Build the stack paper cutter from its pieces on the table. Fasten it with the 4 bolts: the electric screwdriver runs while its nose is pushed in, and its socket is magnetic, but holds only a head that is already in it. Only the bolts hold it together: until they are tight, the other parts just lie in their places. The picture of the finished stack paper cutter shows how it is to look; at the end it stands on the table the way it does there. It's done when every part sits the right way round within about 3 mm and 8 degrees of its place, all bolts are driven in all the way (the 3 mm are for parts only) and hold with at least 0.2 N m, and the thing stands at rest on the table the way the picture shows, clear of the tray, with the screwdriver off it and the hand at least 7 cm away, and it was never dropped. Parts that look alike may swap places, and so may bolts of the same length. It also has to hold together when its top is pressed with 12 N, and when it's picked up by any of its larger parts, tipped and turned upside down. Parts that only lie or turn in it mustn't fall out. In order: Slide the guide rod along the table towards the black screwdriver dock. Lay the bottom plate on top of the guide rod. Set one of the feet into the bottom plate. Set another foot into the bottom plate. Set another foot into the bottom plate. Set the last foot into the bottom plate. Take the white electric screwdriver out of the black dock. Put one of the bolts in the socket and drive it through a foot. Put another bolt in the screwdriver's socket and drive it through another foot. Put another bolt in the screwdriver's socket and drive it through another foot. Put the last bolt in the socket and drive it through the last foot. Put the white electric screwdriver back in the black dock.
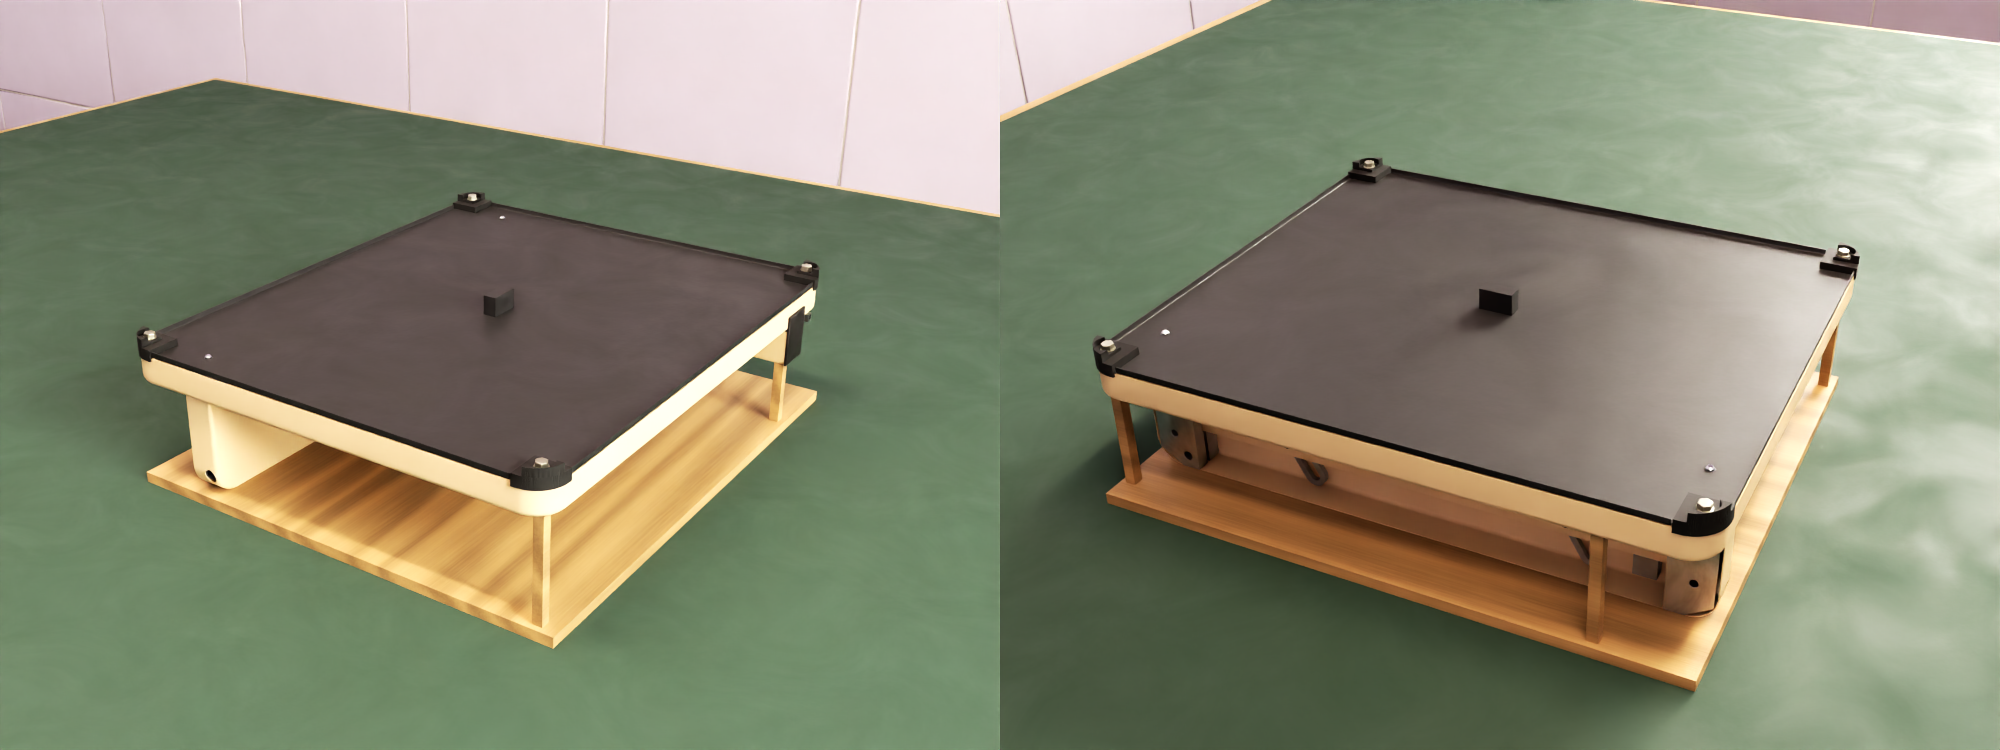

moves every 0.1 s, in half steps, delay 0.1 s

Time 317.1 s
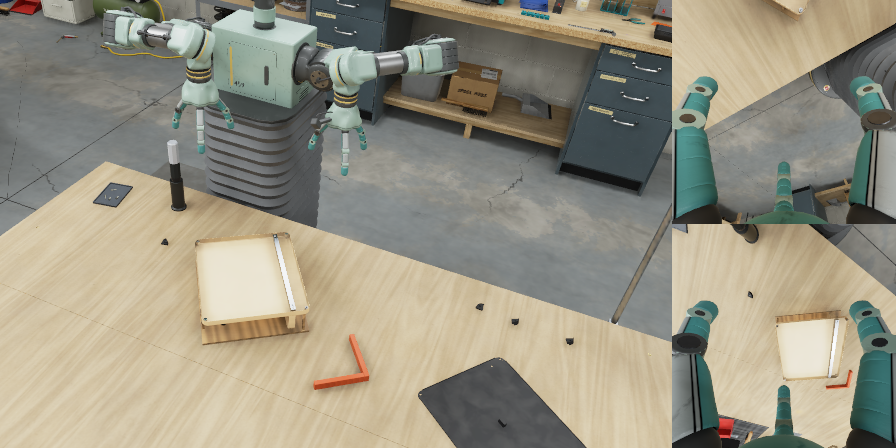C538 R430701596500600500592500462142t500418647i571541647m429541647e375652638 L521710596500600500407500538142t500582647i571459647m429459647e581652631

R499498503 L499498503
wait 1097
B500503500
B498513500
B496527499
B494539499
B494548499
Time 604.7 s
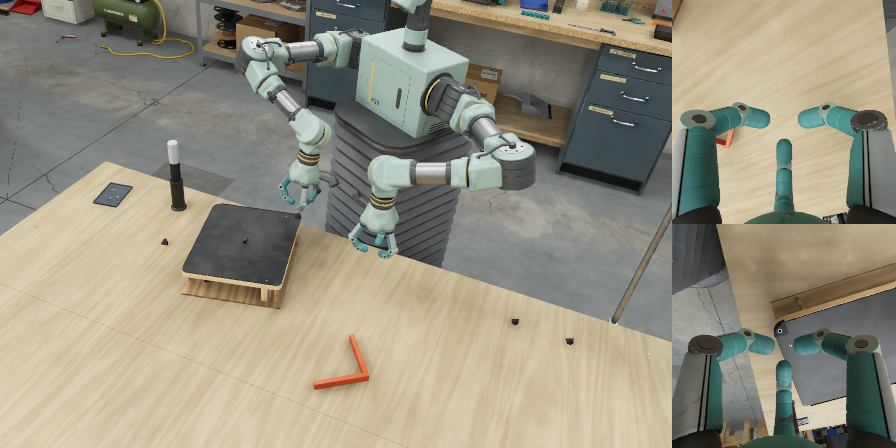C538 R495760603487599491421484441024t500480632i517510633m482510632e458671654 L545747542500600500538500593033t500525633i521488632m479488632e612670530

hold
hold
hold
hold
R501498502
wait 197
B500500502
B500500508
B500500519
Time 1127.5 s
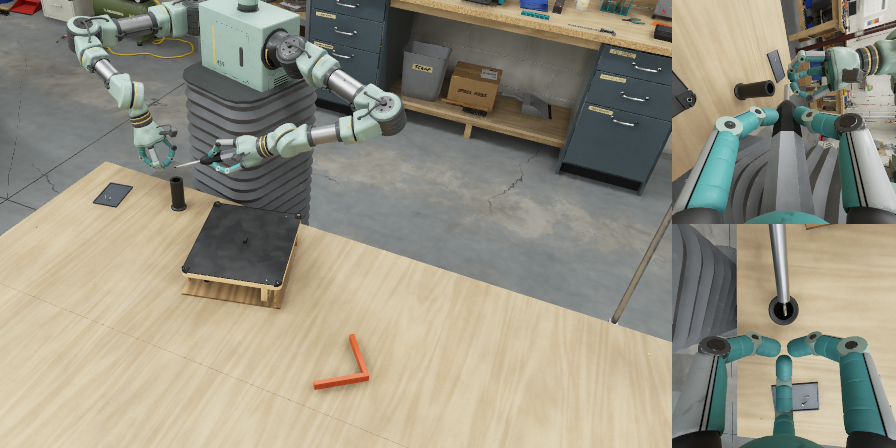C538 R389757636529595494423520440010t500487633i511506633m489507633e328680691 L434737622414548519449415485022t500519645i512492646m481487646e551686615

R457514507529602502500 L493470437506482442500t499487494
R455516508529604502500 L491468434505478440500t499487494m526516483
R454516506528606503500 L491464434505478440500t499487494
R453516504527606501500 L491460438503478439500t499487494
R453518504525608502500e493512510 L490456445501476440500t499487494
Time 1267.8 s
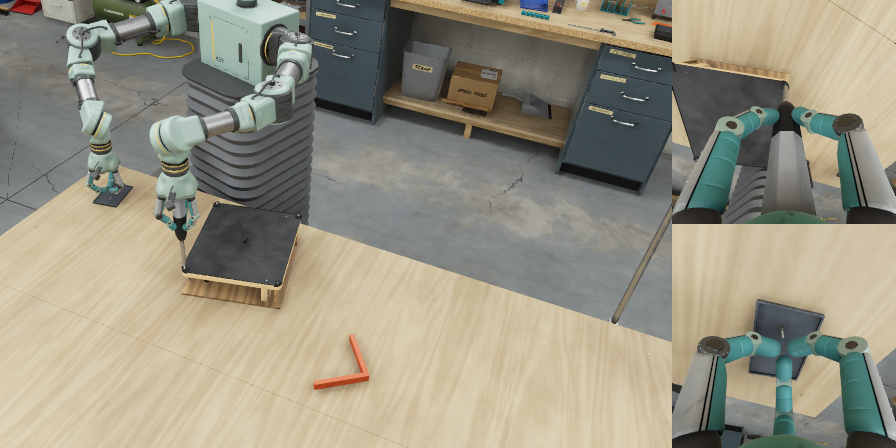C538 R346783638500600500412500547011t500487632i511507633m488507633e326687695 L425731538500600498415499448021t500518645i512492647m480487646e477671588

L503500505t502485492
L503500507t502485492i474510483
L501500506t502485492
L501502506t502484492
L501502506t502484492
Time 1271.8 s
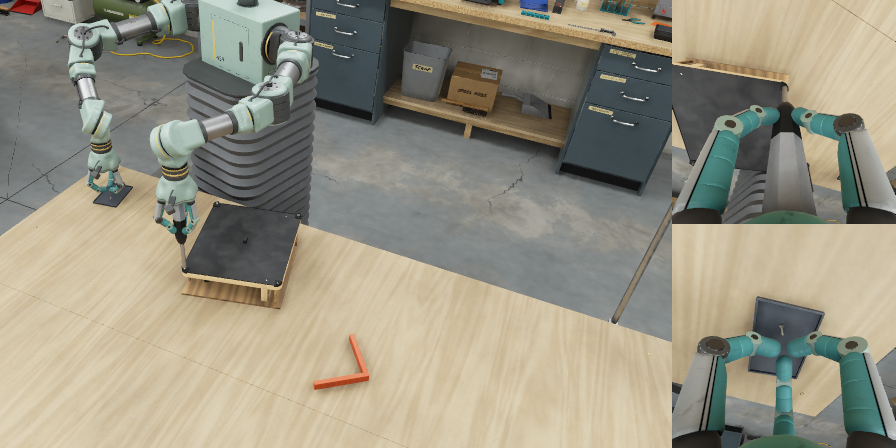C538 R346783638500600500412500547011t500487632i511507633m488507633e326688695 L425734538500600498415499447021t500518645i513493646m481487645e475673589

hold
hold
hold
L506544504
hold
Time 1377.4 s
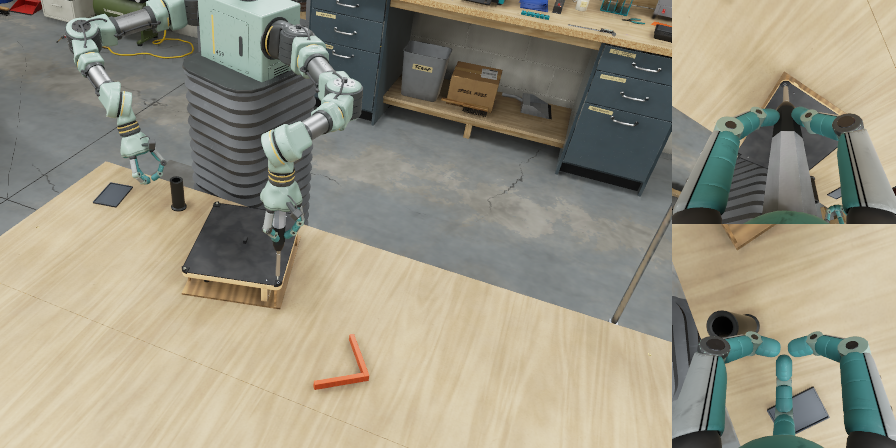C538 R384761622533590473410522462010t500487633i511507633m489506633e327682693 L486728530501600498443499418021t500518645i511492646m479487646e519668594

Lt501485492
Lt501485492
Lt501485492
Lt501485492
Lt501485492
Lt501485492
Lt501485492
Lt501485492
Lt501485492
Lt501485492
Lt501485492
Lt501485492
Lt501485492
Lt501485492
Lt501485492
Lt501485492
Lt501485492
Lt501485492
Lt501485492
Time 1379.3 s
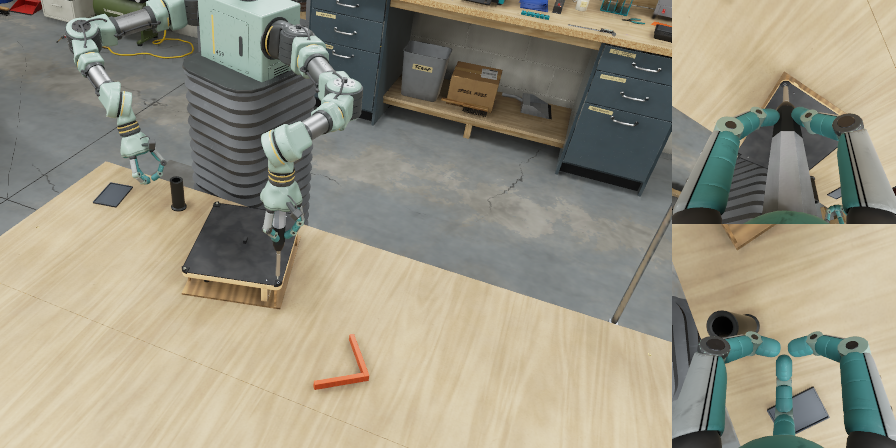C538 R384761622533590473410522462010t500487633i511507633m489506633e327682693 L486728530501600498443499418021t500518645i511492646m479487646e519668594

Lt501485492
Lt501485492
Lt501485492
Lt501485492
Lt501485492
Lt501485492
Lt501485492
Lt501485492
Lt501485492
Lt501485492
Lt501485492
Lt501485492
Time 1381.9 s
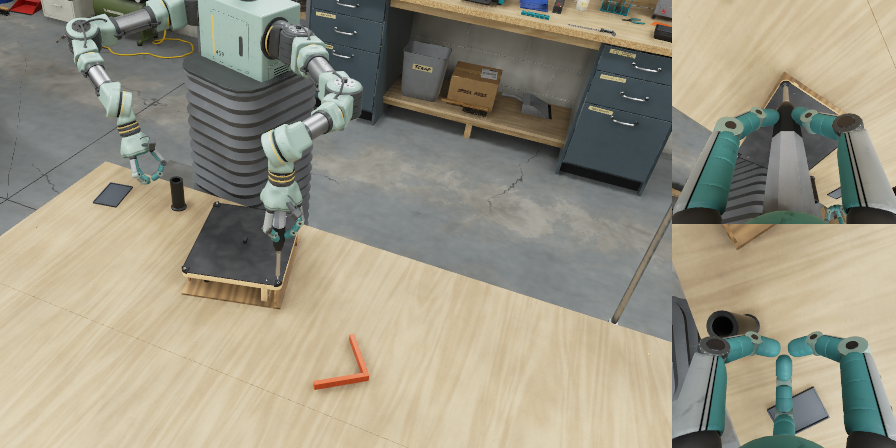C538 R384761622533590473410522462010t500487633i511507633m489506633e327682693 L486728530501600498443499418021t500518645i511492646m479487646e519668594

Lt501485492
Lt501485492
Lt501485492
Lt501485492m527513484
Lt501485493
Lt501485493
Lt501485493
Lt501485492i477509486
Lt501485492
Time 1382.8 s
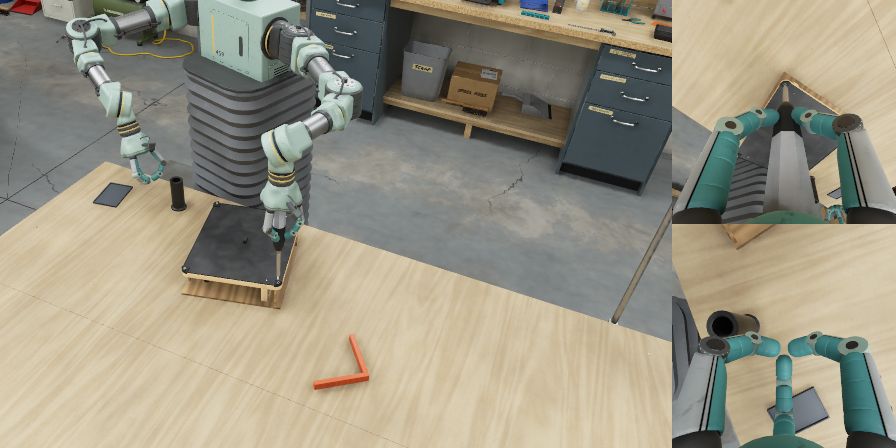C538 R384761622533590473410522461010t500487633i511507633m489506633e327682693 L486728530501600498443499418021t500518645i511492646m480487646e519668594

Lt501485492
Lt501485492m526514484
Lt501485492i476508485
Lt501485492
Lt501485492
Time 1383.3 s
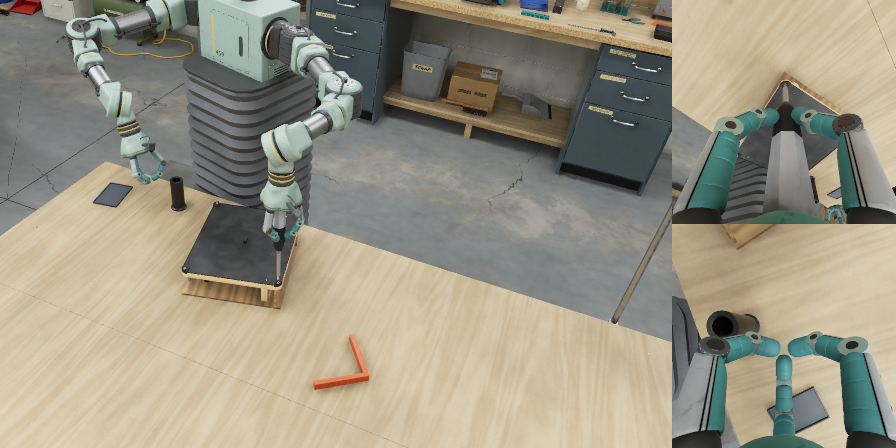C538 R384761622533590473410522462010t500487633i511507633m489506633e327682693 L486728530501600498443499418021t500518645i512492646m480486646e519668594

Lt501485492
Lt501485492
Lt501485492
Lt501485492
Lt501485492
L500496504t501485492
L499504503t501485492
L501508502t501485492
L501510502t501485492
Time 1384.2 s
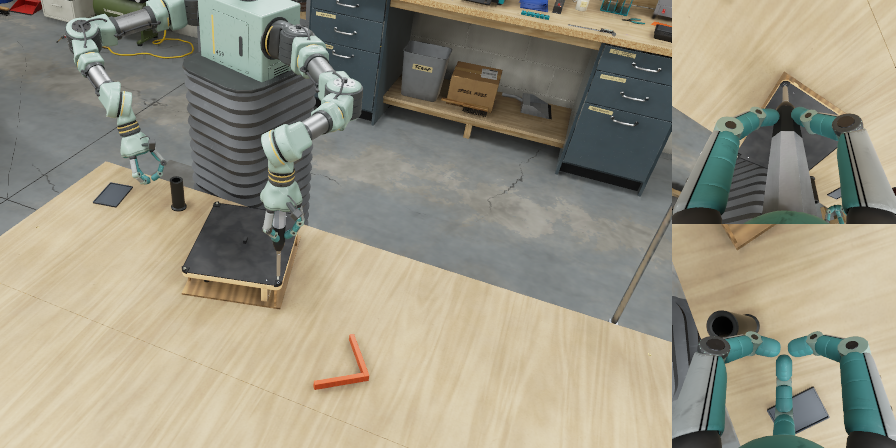C538 R384761622533590473410522461010t500487633i511507633m489506633e327682693 L486728530501600498443499418021t500518645i512492646m480486646e519669594

L501506502t501485492
L500504504t501485492
Lt501485492
Lt501485492
Lt501485492
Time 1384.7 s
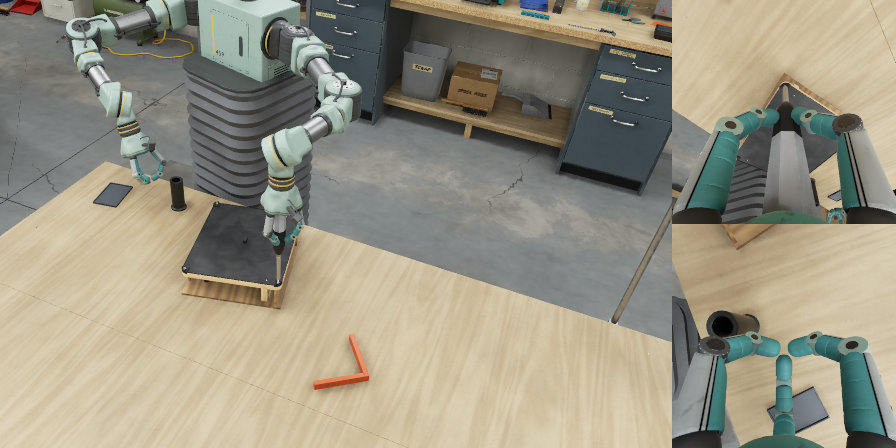C538 R384761622533590473410522462010t500487633i511507633m489506633e327682693 L486730530501600498443499418021t500518645i512492646m480486646e519670594

Lt501485492
Lt501485492
Lt501485492
Lt501485492
Lt501485492
Lt501485492
Lt501485492m526515484
Lt501485492
Lt501485492
Lt501485492
Lt501485492
Lt501485492
Lt501485492
Lt501485492m526514484
Lt501485492
L501494506t501485492
Lt501485492
Lt501485492
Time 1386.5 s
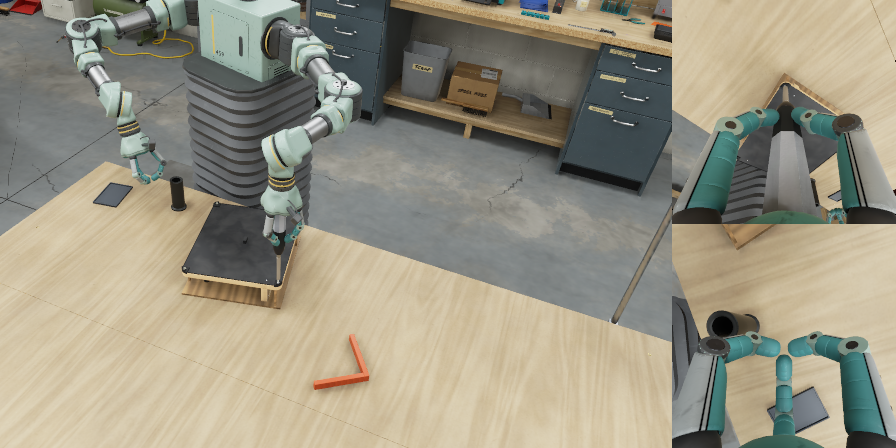C538 R384761622533590473410522462010t500487633i511507633m489506633e327682693 L486730530501600498443499418021t500518645i511492646m480487646e519670594

L500496504t501485492
L500498504t501485492
Lt501485492
L500498504t501485492
L500498504t501485492
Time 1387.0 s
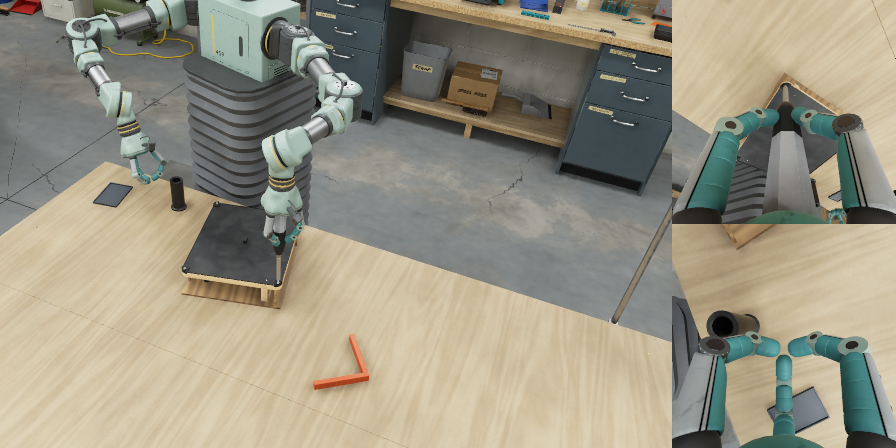C538 R384761622533590473410522462010t500487633i511507633m489506633e327682693 L486731530501600498443499418021t500518645i511492646m480487646e520670594

L498500505t501485492
L498500505t501485492
L499500507t501485492
L498500505t501485492
L500500504t501485492
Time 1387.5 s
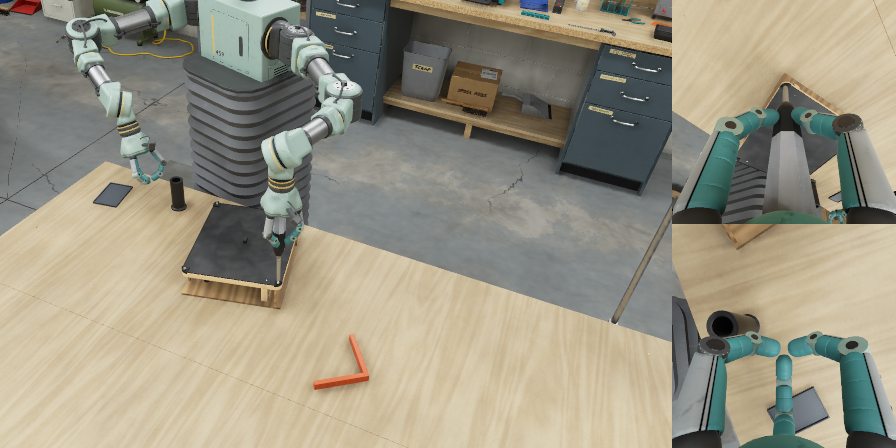C538 R384761622533590473410522461010t500487633i511507633m489506633e327682693 L486732530501600498443499418021t500518645i511492646m480487646e520670594

Lt501485492
L499498503t501485492
L499498503t501485492
L499500503t501485492
L502500504t501485492
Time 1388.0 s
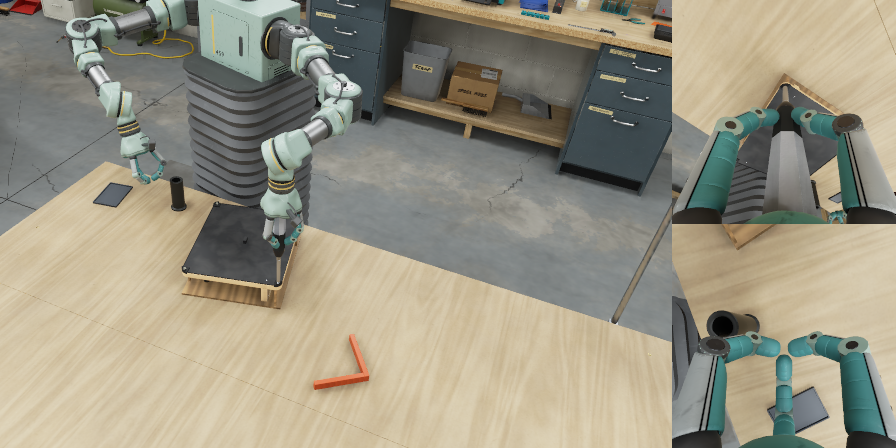C538 R384761622533590473410522461010t500487633i511507633m489506633e327682693 L486733530501600498443499418021t500518645i511492646m480487646e519671594

Lt501485492
L500494504t501485492
Lt501485492
Lt501485492
Lt501485492
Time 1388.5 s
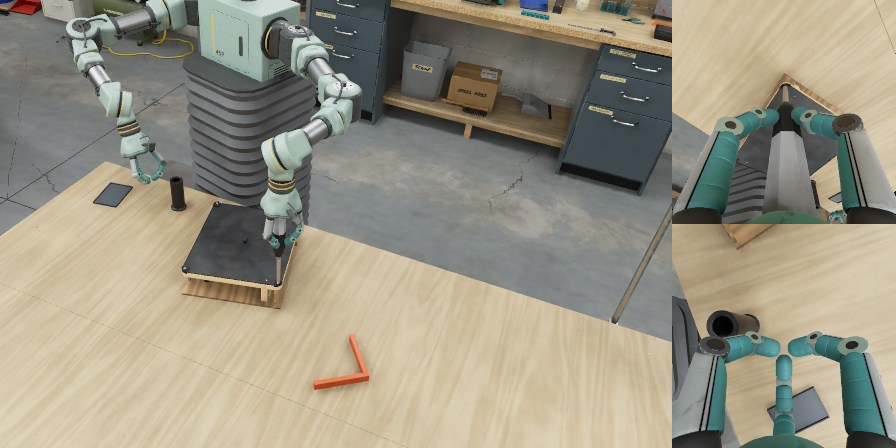C538 R384761622533590473410522462010t500487633i511507633m489506633e327682693 L486733530501600498443499418021t500518645i511492646m480487646e519671594

Lt501485492
Lt501485492
Lt501485492
Lt501485492
Lt501485492
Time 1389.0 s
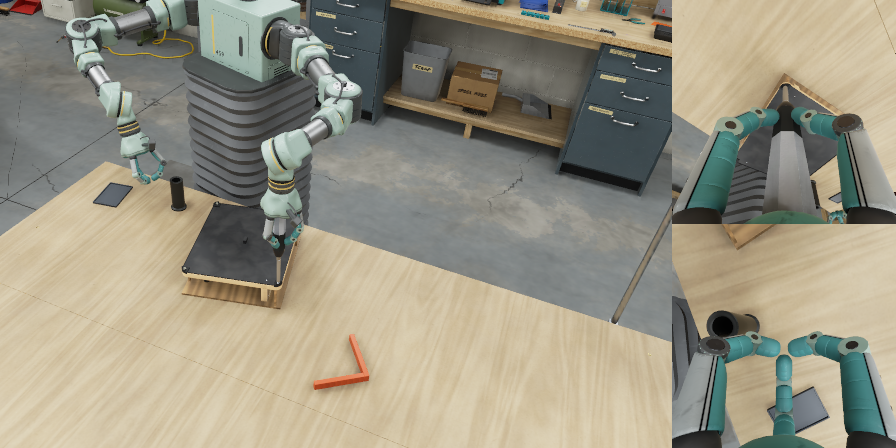C538 R384761622533590473410522461010t500487633i511507633m489506633e327682693 L486733530501600498443499418021t500518645i511492646m480487646e519671594

L500496504t501485492
L500502504t501485492
L500508504t501485492
L500514504t501485492
L500518504t501485492i476508486
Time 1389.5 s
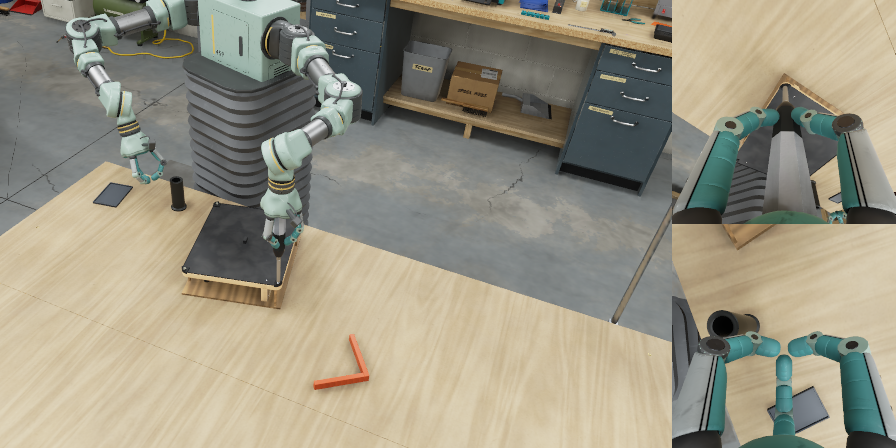C538 R384761622533590473410522461010t500487633i511507633m489506633e327682693 L486733530501600498443499418021t500518645i511492646m480487646e519671594

L501522502t501485492
L501524502t501485492
L502528504t501486492i477507486
L502530504t500485492i478514484m523515487
L502532504
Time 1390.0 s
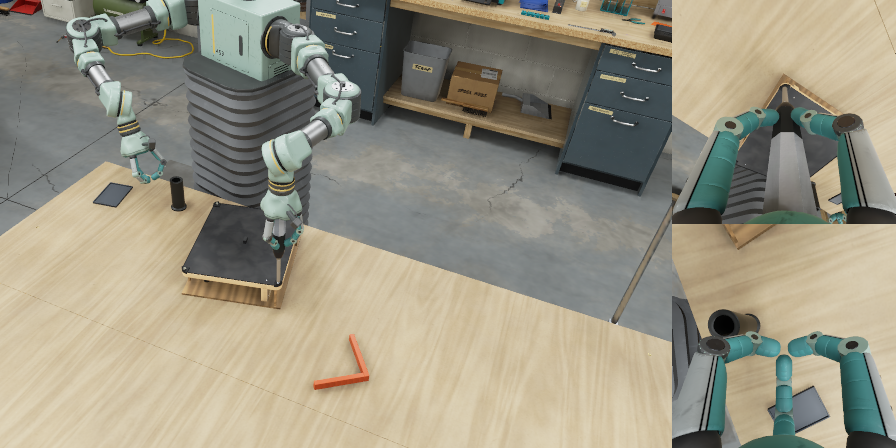C538 R384761623533590473410522461010t500487633i511507633m489506633e328682693 L486734530501600497444498418021t500517645i512492645m480486645e519672594

L501534502
L503536501
L503536501
hold
L503536501
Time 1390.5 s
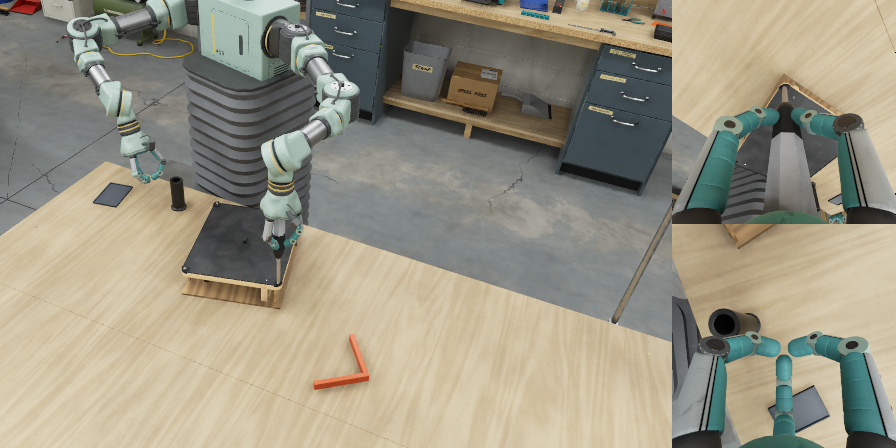C538 R384761623534590473410522461010t500487633i511507633m489506633e328682693 L486734530501600497444498417021t500517645i512493645m480486645e518672594

hold
L503538503
hold
hold
hold
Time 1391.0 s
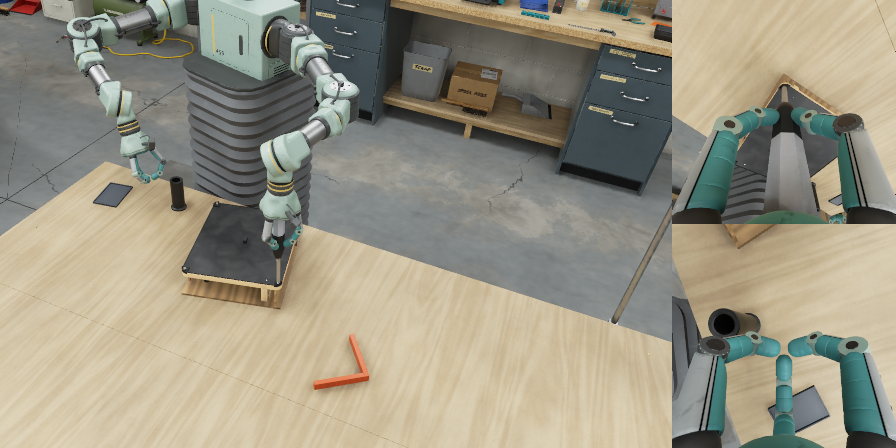C538 R384761623534590473410522461010t500487633i511507633m489506633e328682693 L486734530502600497444499417021t500517645i512493645m480486645e518672594

hold
L504538500
hold
hold
hold
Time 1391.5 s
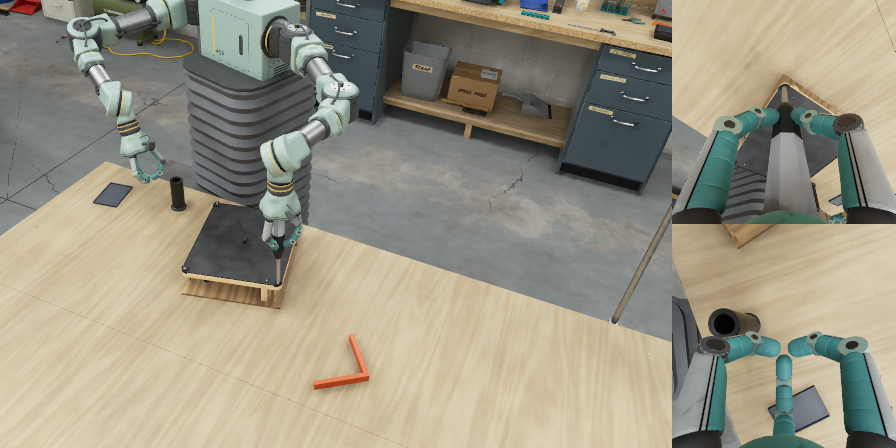C538 R384761623534590473410522461010t500487633i511507633m489506633e328682693 L486735530502600497444499417021t500517645i512493645m480486645e518672593

L505538502
hold
hold
L505538502
hold
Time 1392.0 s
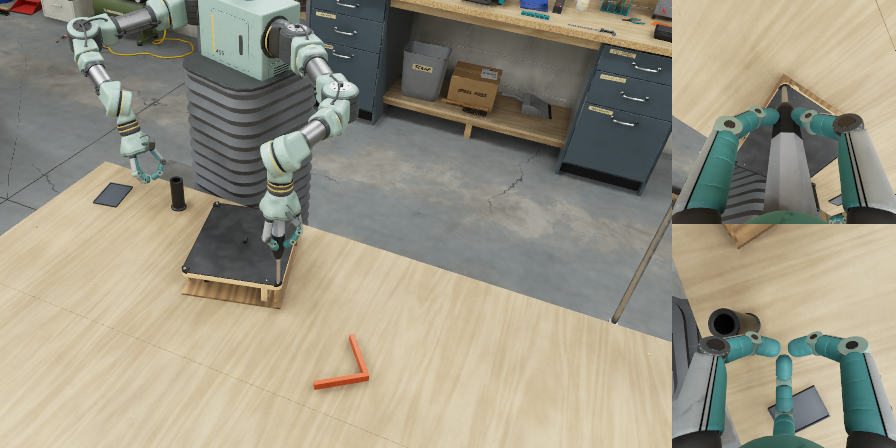C538 R384761623534590473410522461010t500487633i511507633m489506633e328682693 L486735530502600497444499417021t500517645i512493645m480486645e518672593

hold
hold
L505538502
hold
hold
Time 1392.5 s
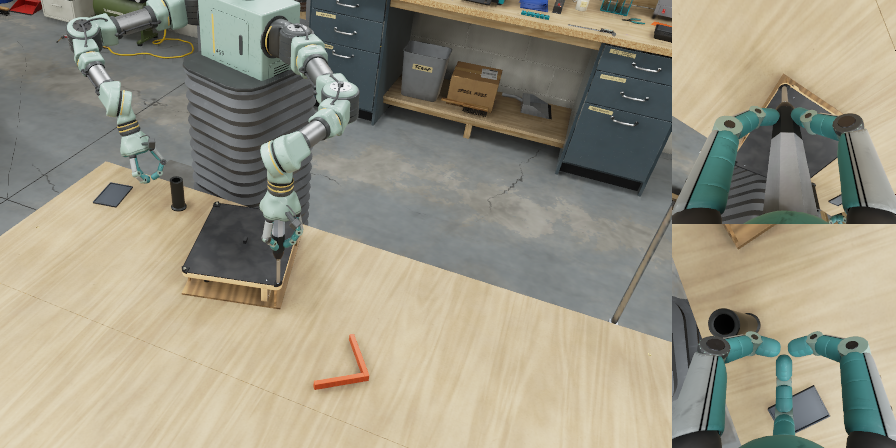C538 R384761623534590473410522461010t500487633i511507633m489506633e328682693 L486735530501600497444499417021t500517645i512493645m480486645e518672593

hold
L504538500
hold
hold
L503538503
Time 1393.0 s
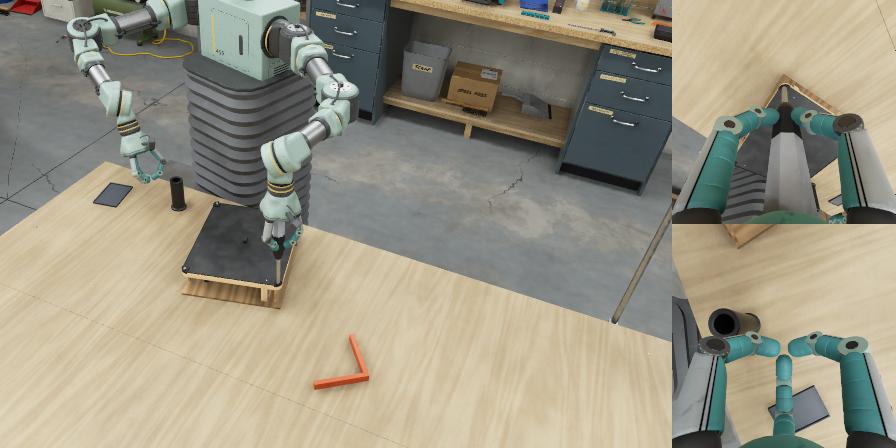C538 R384761623534590473410522461010t500487633i511507633m489506633e328682693 L486735530501600497444499417021t500517645i512493645m480486645e518672593

hold
hold
L505540502
hold
L505538502
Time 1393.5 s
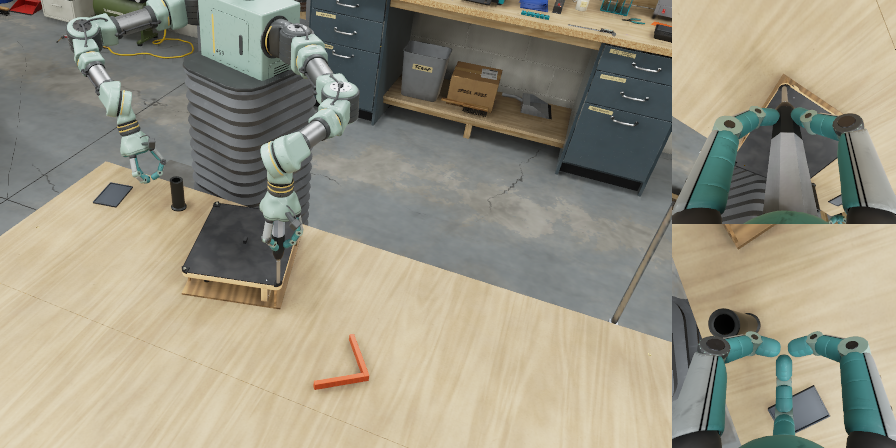C538 R384761623534590473410522461010t500487633i511507633m489506633e328682693 L486735530501600497444499417021t500517645i512493645m480486645e518672593

hold
hold
hold
L503538503
hold
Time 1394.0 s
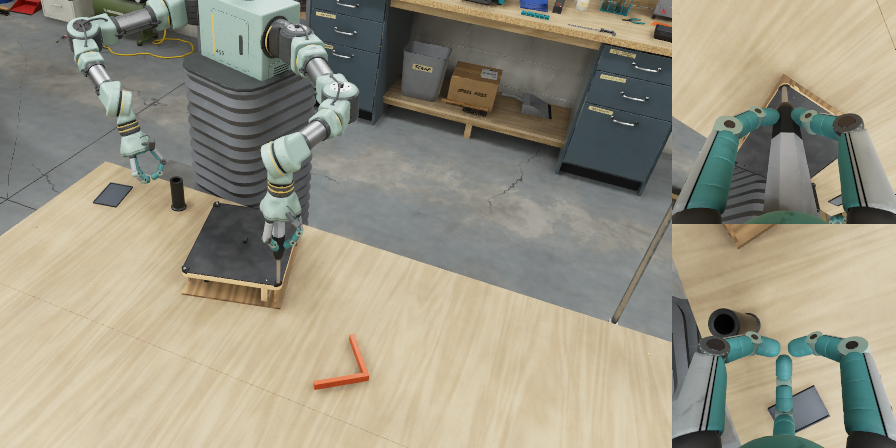C538 R384761623534590473410522461010t500487633i511507633m489506633e328682693 L486735530501600497444499417021t500517645i512493645m480486645e518673594

hold
L504538500
hold
hold
L503538503
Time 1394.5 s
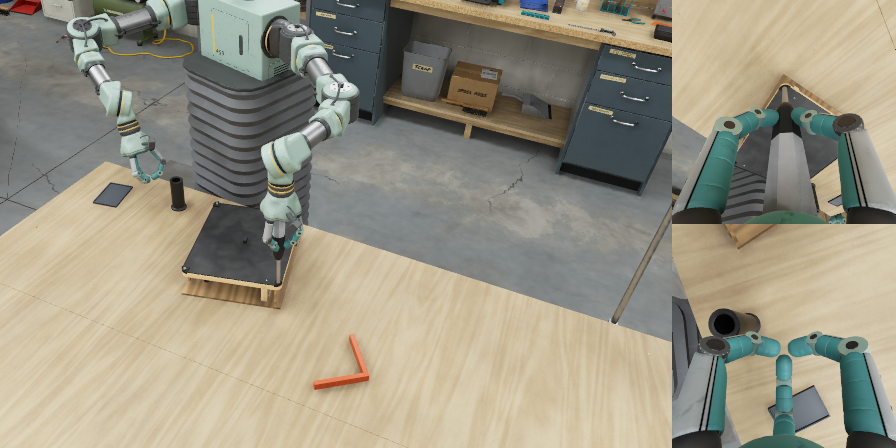C538 R384761623534590473410522461010t500487633i511507633m489506633e328682693 L486735530501600497444499417021t500517645i511492645m479487645e518673593

hold
L503538503
hold
hold
hold
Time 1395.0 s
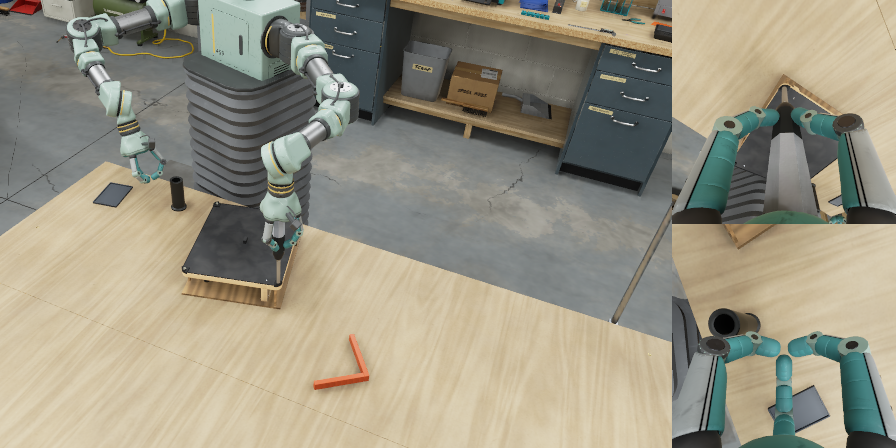C538 R384761623534590473410522461010t500487633i511507633m489506633e328682693 L486735530501600497444498417021t500517645i512492645m480487645e518673593

hold
hold
hold
hold
hold
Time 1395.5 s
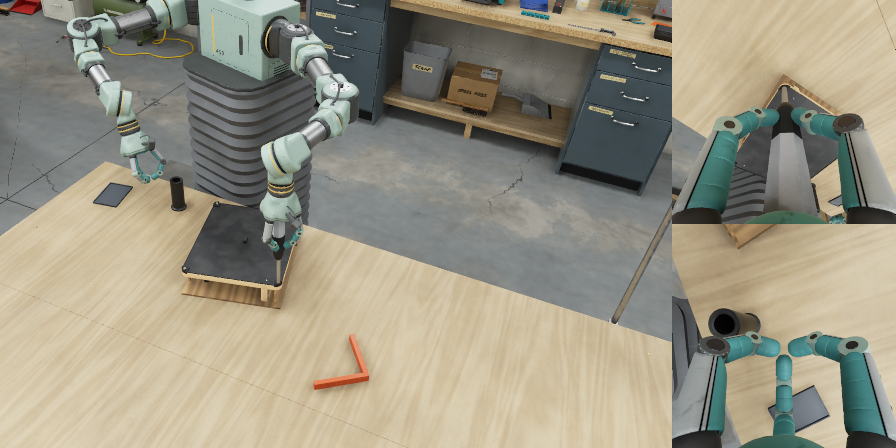C538 R384761623534590473410522461010t500487633i511507633m489506633e328682693 L486735530501600497444498417021t500517645i512492645m480487645e518673593

hold
hold
hold
hold
hold
